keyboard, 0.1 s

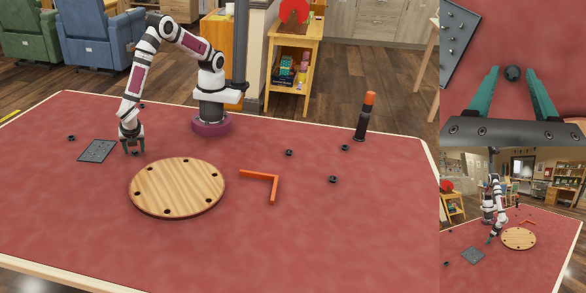R -306 702 1066, -12 87 47, 98 1 22, 46. Camera 724, 1 54 84, 100 -1 0

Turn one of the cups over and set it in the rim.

> w1 k4 l1
